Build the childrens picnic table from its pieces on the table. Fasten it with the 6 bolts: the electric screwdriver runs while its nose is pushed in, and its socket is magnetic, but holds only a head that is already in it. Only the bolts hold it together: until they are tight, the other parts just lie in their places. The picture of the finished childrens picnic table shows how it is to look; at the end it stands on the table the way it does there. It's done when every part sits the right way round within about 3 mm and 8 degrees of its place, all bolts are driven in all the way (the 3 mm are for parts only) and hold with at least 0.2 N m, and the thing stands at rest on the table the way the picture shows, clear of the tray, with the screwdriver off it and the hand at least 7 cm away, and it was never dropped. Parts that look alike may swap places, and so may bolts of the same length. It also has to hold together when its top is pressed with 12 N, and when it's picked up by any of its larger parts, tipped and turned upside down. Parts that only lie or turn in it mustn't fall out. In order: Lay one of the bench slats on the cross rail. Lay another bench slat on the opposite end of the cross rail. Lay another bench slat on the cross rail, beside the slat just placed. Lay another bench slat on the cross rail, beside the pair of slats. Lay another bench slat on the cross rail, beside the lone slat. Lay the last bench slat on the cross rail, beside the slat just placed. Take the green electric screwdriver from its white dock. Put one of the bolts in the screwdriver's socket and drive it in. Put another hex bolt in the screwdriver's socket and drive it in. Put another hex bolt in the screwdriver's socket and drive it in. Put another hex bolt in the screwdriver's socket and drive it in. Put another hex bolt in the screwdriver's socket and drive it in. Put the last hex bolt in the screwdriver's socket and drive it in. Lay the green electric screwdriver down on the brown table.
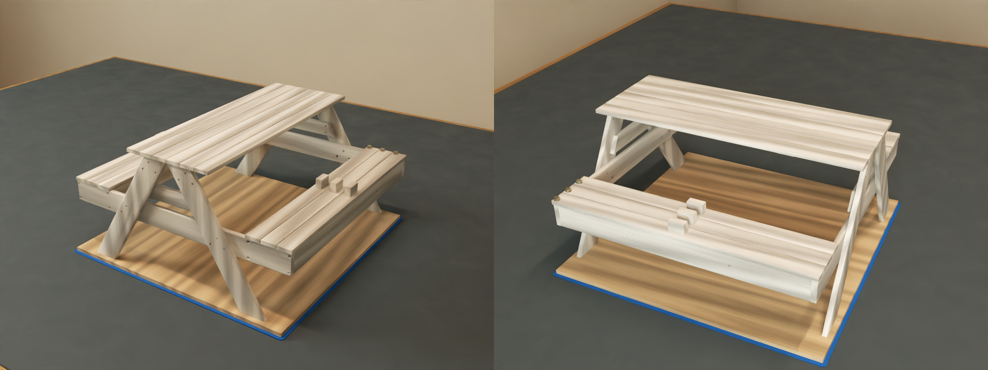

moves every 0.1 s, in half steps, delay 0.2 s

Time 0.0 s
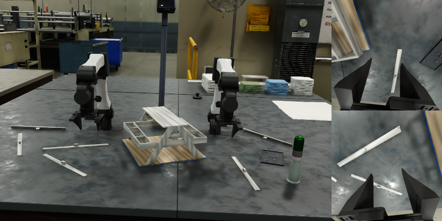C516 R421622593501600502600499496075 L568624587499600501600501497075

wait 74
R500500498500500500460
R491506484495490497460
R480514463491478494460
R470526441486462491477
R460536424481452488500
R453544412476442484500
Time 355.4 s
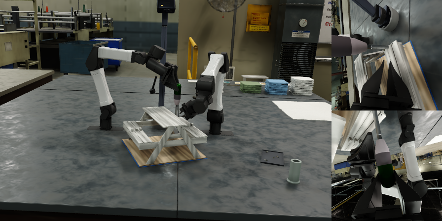C516 R520586652587544477527495596035 L524615644430560540557580480014

R519418494492500471500
R519388494490500459500
R521360494486500450500
R523336493484500442500
R523316491482500434500
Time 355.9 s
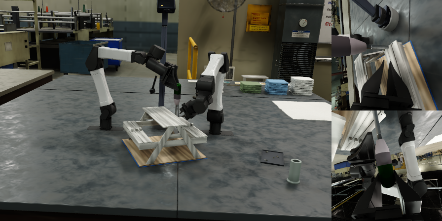C516 R520585652587543477527495596035 L524615644430560540557580480014

R524304495482500430500
R522320496
R511376496487500458500
R504420499490500471500
R502428500
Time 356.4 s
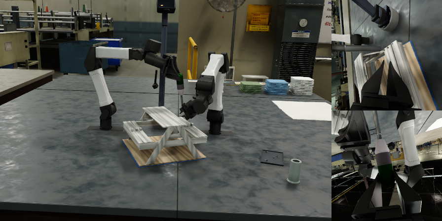C516 R523571651593527476527494596035 L524615644430560540557580480014

hold
R504432499493500475500
hold
R504434499
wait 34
L503498495496500501500
L514496481493498497500
L531496463492494491500
L554502446492486483500
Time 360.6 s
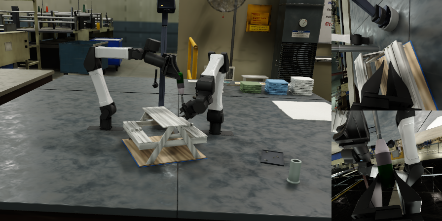C516 R522571651593526476527494596035 L524615643431560539557579479014

L573514440493482477500
L592526442496480470500
L603532446499478467500
L611534453502478469500
L612530459504478471500
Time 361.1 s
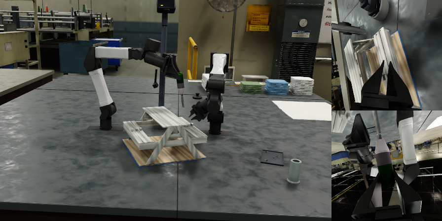C516 R522571651593526476527494596035 L542619629439575525574566486014

L615528462505478474500
L613526463505478476500
L614528460503478477500
L614528456503480477500
L613530452499482478500
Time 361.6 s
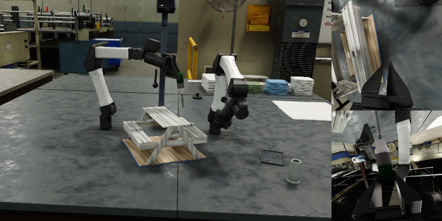C516 R522571651593526476527494596035 L569626619452586516587548504014

L613530446498482478500
L611532443498480478500
L612532438497478476500
L612528440497478474500
L614526440496478472500
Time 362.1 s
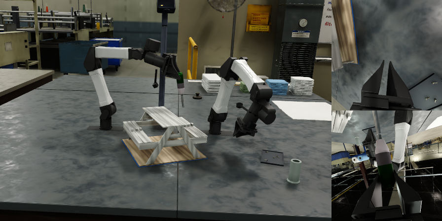C516 R522571651593526476527494596035 L591632608464593509592534517014

L615526444496478472500
L612530448498476472500
L608532457498476472500
L599532467499478474500
L585528476499480478500
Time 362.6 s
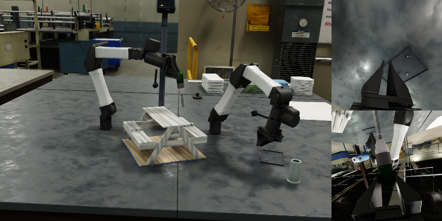C516 R522571651593526476527494596035 L619639594486599501593513535014

L570526482498482480500
L552524487499486484500
L539522492500490490500
L525516493501494494500
hold
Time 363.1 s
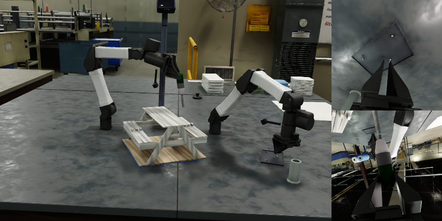C516 R522571651593526476527494596035 L633643590499600499589501545014

hold
L510506498
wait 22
L508510498500496498496
L506516499
L504524499500496500500
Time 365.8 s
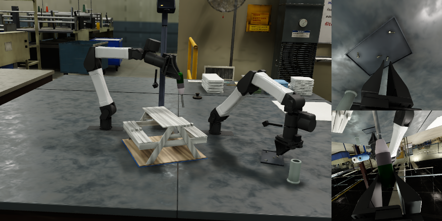C516 R522571651593526476527494596035 L634644590500600499589501546010

L499528504503496504500
L497526505
hold
L499518504502498502500
hold
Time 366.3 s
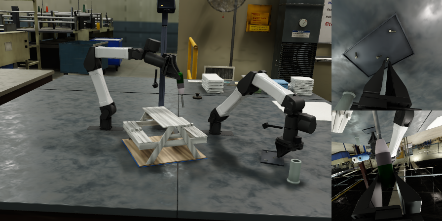C516 R522571651593526476527494596035 L634646589500600499589501546010

L499518504502498502497
L500518502
L501518504502500502497
hold
hold
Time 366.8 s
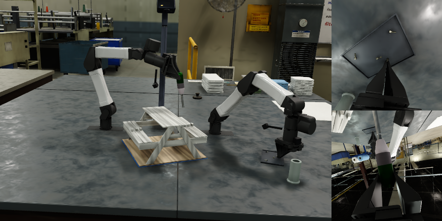C516 R522571651593526476527494596035 L634647590500600499589501546002

hold
hold
L500516502502500500506
hold
hold
L501516504
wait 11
R507430493493502475500 L496508503500498502500
R509422484494508473500 L486488501499494506500
R515416472494514469500 L466470503500488512500
R520412459495522464500 L442456508500480518500
R524414448496528462500 L420442508497472523500
R524420440498532460500 L398436511496466529500
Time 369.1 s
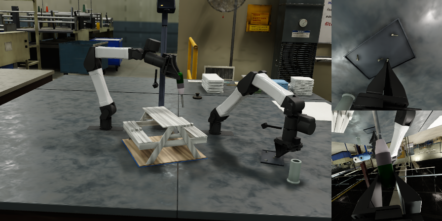C516 R523570649592525471532494595035 L630646591493600501586505551002

R526424436498534460500 L384434520499464535500
R526430436497534458500 L381438526503464536500
R524434438498534460500 L383438528508464537500
R524428440499534457500 L387438527509466535500
R524422440499534457500 L390436523507466533500
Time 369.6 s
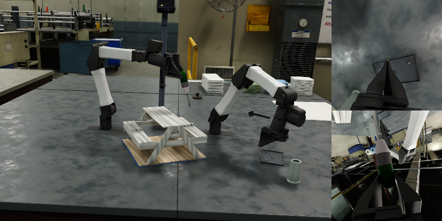C516 R527567636585513449553487584035 L606633595469595496565524572002

R522418440497534458500 L389434519505468534500
R518410439495534456500 L391434514503468534500
R512404438495534454500 L390436512503468536500
R506402442495532454500 L397442513505468536500
R506408448495528456500 L403446514505470536500
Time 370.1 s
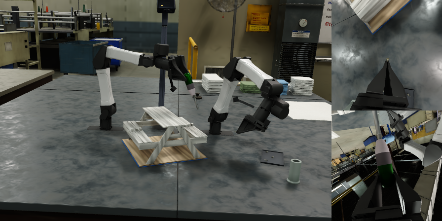C516 R531567623569506428571479567035 L581619599446583489535534587002

R505418456495524458500 L414450518507474533500
R509426463495520458500 L428458519506480529500
R513432473494514460500 L444466518507484525500
R521438485493506465500 L458474515506488519500
R520438496494500469500 L472480512502494512500
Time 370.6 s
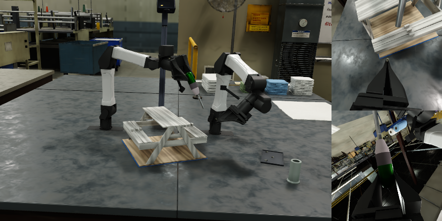C516 R534565613554498416580469551035 L559607604428566481504532595002

R512434498 L483486508
R504426497494500469500 L493492504498498502500
L494496501
hold
hold
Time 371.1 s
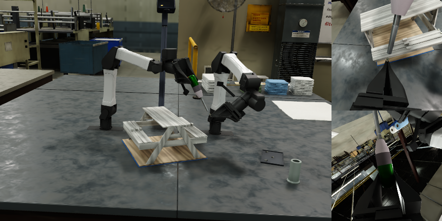C516 R536567612554498416579468551035 L556605605425563480500530595002

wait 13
R500426500 L496494501498500502500
R496422499492500473500 L496488501499498506500
R494422499 L494484501500498510500
R494422499 L490482502502498510500
L489484504502500510500
R496426499 L493486504502500508500
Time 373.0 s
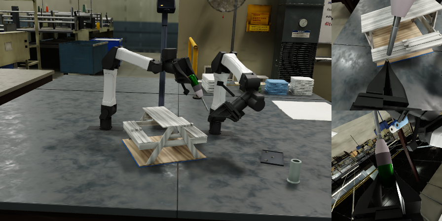C516 R536566612554497416579468551035 L556604605423561480498530595002

R496428501493500475500 L491486504502500508500
R496432501493500477500 L491484504502500508500
R498438500494500479500 L490484502500500508500
R498442500 L492484502500500508500
R500444498496500478500 L492484502
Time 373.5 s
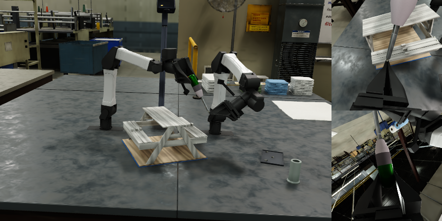C516 R536567612554498416579468551035 L554601606421557480497528596002

hold
L492484502
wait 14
R500452500492496483500 L490482502500500508500
R500468502490488492500 L488476502500500510500
R499480504485478499500 L488472502500500512500
R497482505482472500500
R497484505480468502500 L488472502
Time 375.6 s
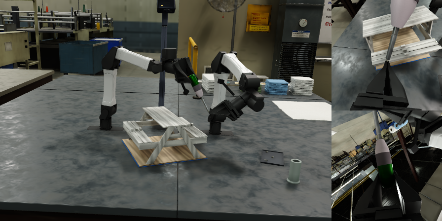C516 R536566612557497418578471556035 L554601606420557481496528596002

R497484505478466502500
R497484505478466502500
R495484503478468502500
R495484503478470502500
R495484503480474502500
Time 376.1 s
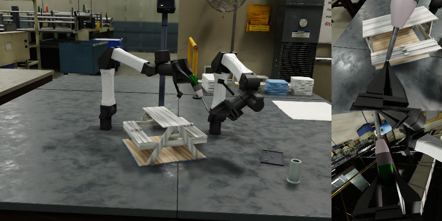C516 R536566613577490437562485577035 L554601606420557481496528596002

R494484501484480501500
R494484501489488498500
R494484499
hold
hold
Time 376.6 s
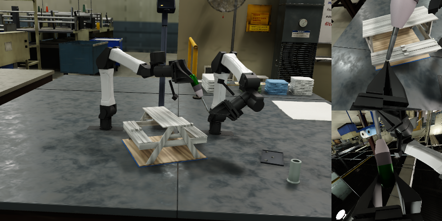C516 R536566614587489452548495588035 L554601606420557481496528596002

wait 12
R496484499493496497500
R498488498490490500500 L488472502
R500490498486482503500
R501492496482476504500
R501492496481470506500
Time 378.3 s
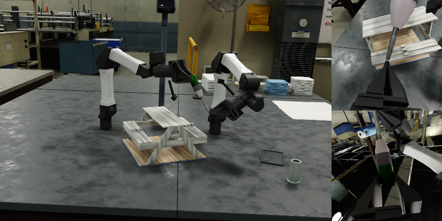C516 R536566614590489458542498591035 L554601606420557481496527596002

R501494496479470506500 L490472500498498513500
R501494494479468506500
R501494494479470506500
R501494494479472506500
R503494493481476506500
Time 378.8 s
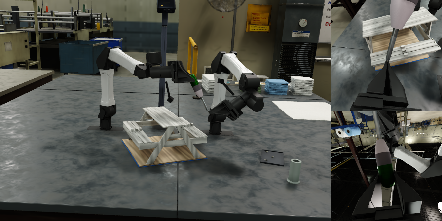C516 R536567614598491485517513598035 L554601606420557481496527596001

R502494491485482505500
R502494489490490502500
R502494489
hold
hold
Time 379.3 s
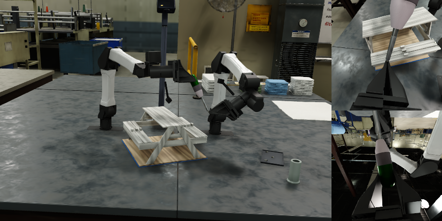C516 R536567615600494499502522598035 L554601606420557481496527596002

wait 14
R500482492493502495500 L492478500498500511500
R497452496489502486500 L496490499499500504500
R494430499484500481500 L500498498500500500514
R494428499 L500500498500500500512
hold
L500498498
hold
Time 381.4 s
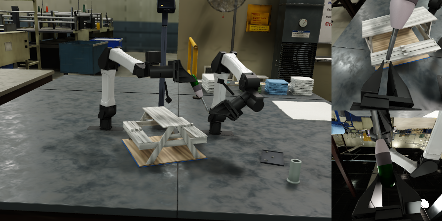C516 R536567615600494499502521598035 L554601606420557481497527596014

hold
R493424506484502481500 L504502499498504498500
R489420517486502482500 L514508499491510496500
R483418526491506486500 L515514503482520493500
R478420543494508489500 L498520513476534491500
R477424558496508491500 L475526526471546490500
R477438566499510494500 L454530536467556490500
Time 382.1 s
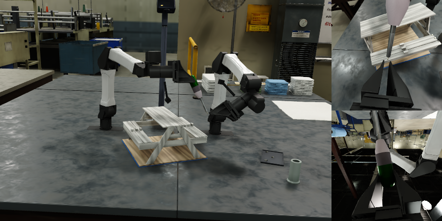C516 R535567617600497497504517598035 L555603607420558484506535593014

R475456568502512498500 L442532547464562493500
R473468569504514501500 L440532555462566495500
R471470567506516501500 L443530561461564498500
R473460569508516498500 L443526563459564500500
R476448570507516496500 L442524565460564502500
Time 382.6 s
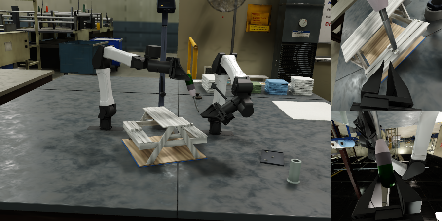C516 R530570634598512487512507599035 L542609618420559507551561561014

R479440566507514494500 L444518567460562506500
R481438559507512493500 L448516566461562510500
R485434546504510489500 L458514562464556514500
R488430539503510485500 L463510557468550515500
R490432533501510484500 L469506549472542514500
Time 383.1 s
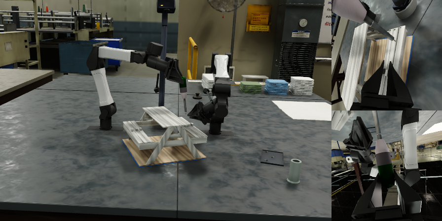C516 R525576649593531480521498598035 L529614634425560529564576509014

R499438525501508484500 L475504538478534511500
R509452514501506485500 L480504533484526509500
R516458507501506484500 L487502525487520509500
R518454500498504482500
hold
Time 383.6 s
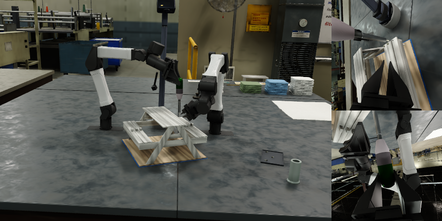C516 R522579655590538477527495596035 L524615643430559540557580481014

L496498503
R518450496
hold
hold
hold
hold
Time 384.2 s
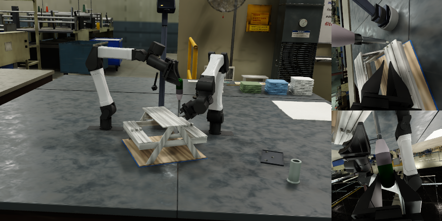C516 R523579655590538477527495596035 L524615643430559540557580480014

hold
hold
hold
hold
hold
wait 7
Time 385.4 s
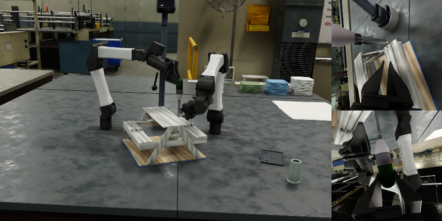C516 R523579655590538477527495596035 L524615643430559540557580480014

hold
hold
hold
hold
hold
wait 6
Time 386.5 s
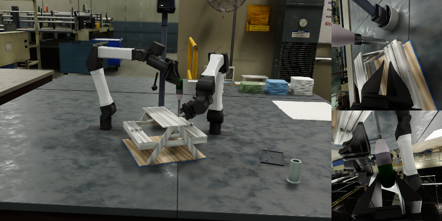C516 R523579655590538477527495596035 L524615643430559540557580480014

hold
hold
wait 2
R519450494494500481500
R521454494
R522456496494500483500
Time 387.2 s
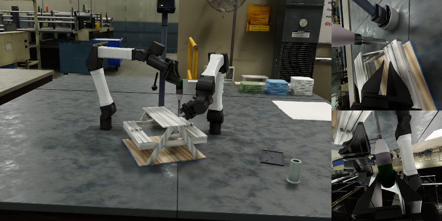C516 R523580655589538477527496596035 L524615643430559540557580480014

R522456496496500482500
R521458494
R522458498496500482500
R520464498497500484500
R521470494497502486500
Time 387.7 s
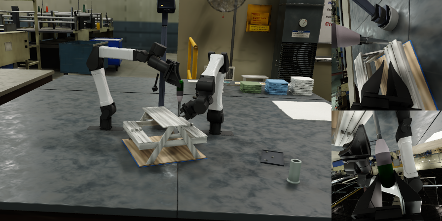C516 R523582655589540477527496596035 L524615643430559540557580480014

R521468494
R519468494
R522468496
hold
hold
